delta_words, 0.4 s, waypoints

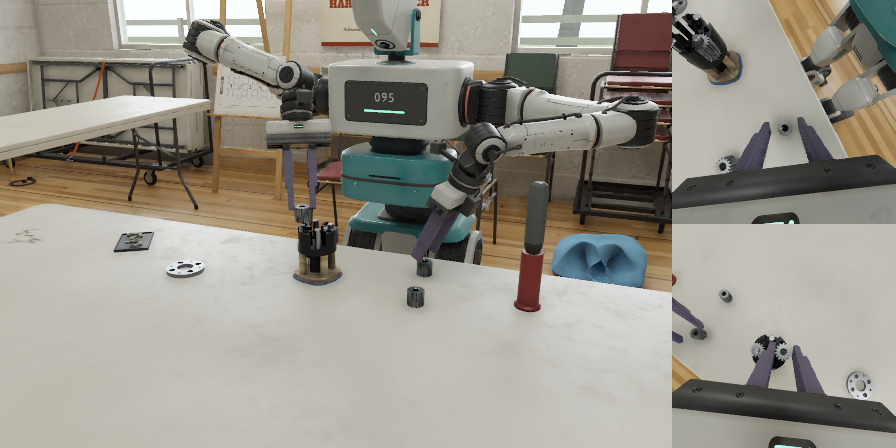R -72 356 1154, 5 90 -43, -99 0 -10, 31. L 179 458 1153, -35 90 26, 62 1 78, 50. Base. Camera 515, 0 33 94, 100 1 0

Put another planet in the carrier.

R right 1 down 3 tipnear 1 close 31 L right 1 tipaway 0 B500500500
